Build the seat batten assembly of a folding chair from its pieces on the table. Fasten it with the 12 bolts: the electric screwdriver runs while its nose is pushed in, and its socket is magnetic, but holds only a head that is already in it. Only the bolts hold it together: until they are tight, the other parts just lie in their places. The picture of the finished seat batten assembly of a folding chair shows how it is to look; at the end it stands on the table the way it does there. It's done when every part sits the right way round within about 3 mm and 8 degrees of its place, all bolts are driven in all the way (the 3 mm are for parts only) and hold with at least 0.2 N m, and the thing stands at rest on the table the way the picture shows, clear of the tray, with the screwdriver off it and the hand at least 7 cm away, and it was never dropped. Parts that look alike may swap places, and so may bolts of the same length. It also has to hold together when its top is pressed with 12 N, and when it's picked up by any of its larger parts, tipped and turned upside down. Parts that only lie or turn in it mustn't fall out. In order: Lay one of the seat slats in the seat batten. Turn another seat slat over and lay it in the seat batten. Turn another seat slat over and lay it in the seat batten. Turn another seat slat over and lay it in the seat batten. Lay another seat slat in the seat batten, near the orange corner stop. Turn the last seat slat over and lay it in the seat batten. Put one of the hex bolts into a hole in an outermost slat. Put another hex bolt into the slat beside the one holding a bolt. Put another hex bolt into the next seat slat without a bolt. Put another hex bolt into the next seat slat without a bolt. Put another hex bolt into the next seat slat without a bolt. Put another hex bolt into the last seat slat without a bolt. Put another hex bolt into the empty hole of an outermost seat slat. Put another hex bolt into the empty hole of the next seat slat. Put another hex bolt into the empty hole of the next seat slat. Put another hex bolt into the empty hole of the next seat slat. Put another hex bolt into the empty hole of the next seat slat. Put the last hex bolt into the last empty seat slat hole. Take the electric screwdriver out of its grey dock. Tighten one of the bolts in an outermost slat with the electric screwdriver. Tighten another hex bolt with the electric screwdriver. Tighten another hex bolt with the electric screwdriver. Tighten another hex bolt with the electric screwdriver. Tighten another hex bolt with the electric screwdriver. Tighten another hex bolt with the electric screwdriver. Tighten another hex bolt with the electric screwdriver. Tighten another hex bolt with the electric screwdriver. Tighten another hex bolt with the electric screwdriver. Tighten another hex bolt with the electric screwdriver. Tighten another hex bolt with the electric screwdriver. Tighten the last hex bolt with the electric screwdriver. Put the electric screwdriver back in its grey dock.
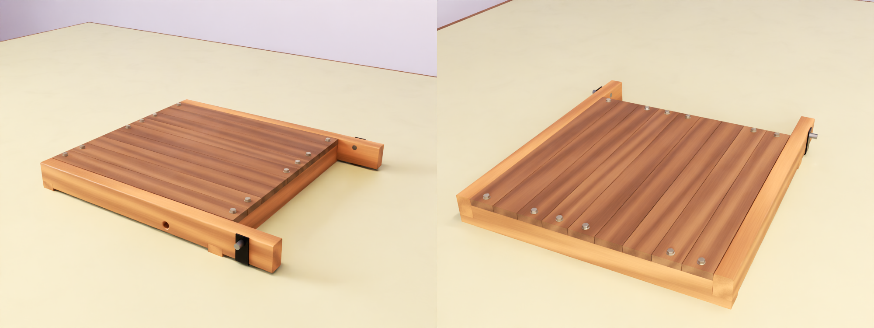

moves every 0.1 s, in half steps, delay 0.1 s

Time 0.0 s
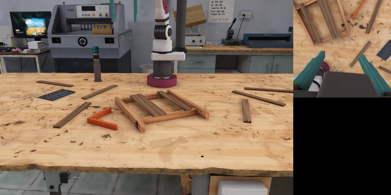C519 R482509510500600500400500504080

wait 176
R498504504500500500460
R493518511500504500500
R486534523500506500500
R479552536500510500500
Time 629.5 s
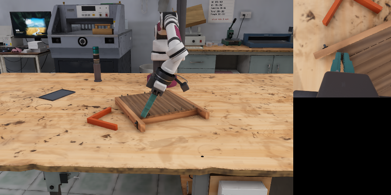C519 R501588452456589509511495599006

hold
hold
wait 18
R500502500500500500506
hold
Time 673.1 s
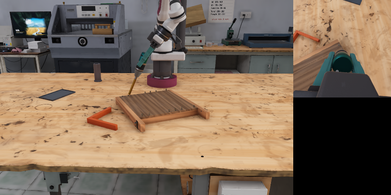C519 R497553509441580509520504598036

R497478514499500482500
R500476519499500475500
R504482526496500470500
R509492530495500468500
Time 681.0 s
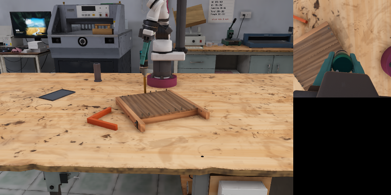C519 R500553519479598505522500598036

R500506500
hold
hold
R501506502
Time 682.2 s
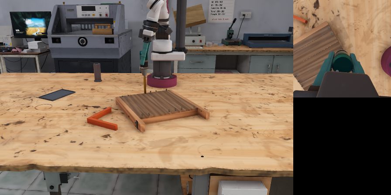C519 R500554519479598505521500598036

hold
hold
hold
hold
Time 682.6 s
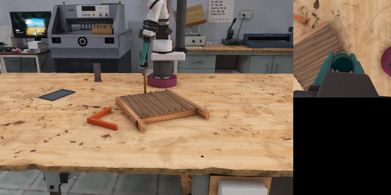C519 R500554519479598505522500598036

hold
hold
hold
hold
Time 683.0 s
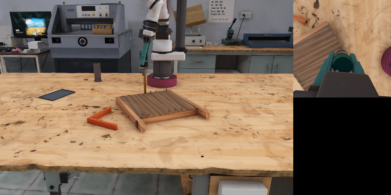C519 R500554519479598505522500598036

hold
hold
R501502502
R507496500500500504500
R515494502499500510500
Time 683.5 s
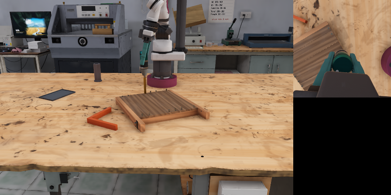C519 R500554519479598505522500598036

R523496507494500517500
R531500512490500522500
R533500513490500522500
R536502513490500522500
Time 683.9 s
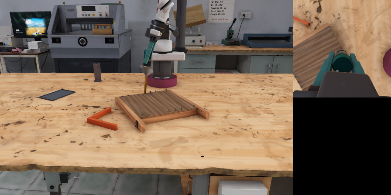C519 R505553520465594501521507597036

R536504513490500522500
R533504513492500521500
R531504512491500517500
R525502511493500516500
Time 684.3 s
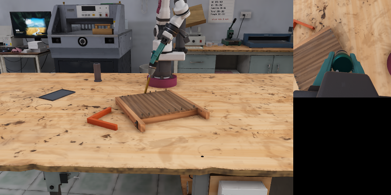C519 R512554523448585494519518597036

R513492506496500512500
R504484502
R498480501501498495500
R492480498506498487500
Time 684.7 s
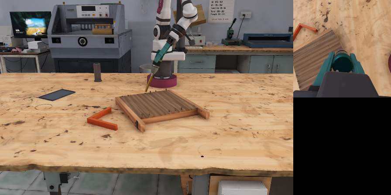C519 R515553525441581491517523596036

R485480495509498480500
R478480495511498475500
R475484494511500472500
R474490492511500472500
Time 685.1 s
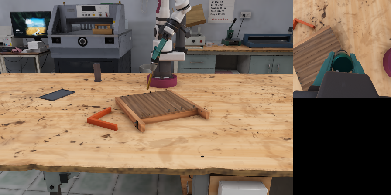C519 R512549524454589495518515597036

R476496491511502475500
R479500492510502478500
R484500493507502484500
R489500497504500491500
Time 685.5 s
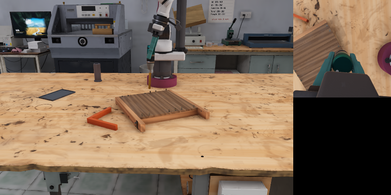C519 R507548522473596504521502598036

hold
hold
hold
hold
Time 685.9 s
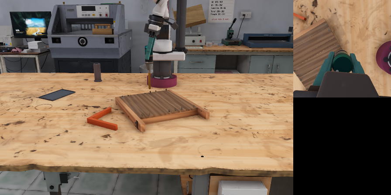C519 R506548522477597505521500598036

hold
hold
hold
hold
hold
hold
hold
hold
hold
hold
hold
R499498498
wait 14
R502498499
R503500498
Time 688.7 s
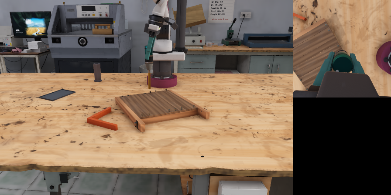C519 R506548522477597505521500598036

R505504497
R505508497
R503508498
R500508500
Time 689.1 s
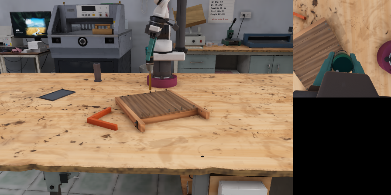C519 R506550521477597505521500598036

R500506500
R500506500
R500506500
R500506500
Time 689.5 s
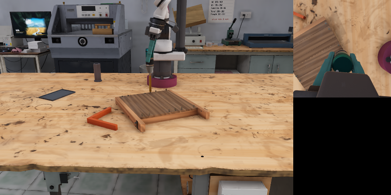C519 R506552521477597505522500598036

R500506500
R500506500
R500506500
R500508500
